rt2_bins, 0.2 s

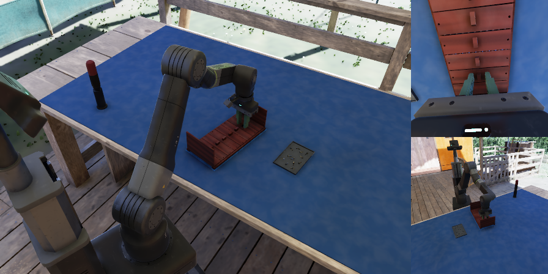R 631 180 31, 0 -1 -100, -13 99 -1, 26. Base. Camera -134 -589 958, 44 59 -68, 79 -61 -2

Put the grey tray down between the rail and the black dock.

0 128 127 145 128 128 128 195 128 128 128
